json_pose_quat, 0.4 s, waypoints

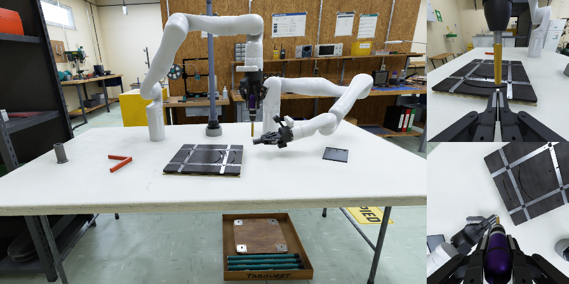R 356 185 243, 1 -1 -100, -56 -83 0, 31. L 357 211 73, 1 -98 -22, -100 -1 0, 2. Camera 1373 41 430, -94 -3 -33, -2 100 -4
{"right": {"position": [0.356, 0.185, 0.243], "rotation": [0.002, 0.956, -0.294, 0.004], "gripper": 0.031}, "left": {"position": [0.357, 0.211, 0.073], "rotation": [0.440, 0.554, -0.550, 0.445], "gripper": 0.002}}

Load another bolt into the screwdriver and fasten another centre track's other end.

{"right": {"gripper": 0.021}, "left": {"position": [0.356, 0.207, 0.073], "rotation": [0.440, 0.554, -0.550, 0.443], "gripper": 0.000}}
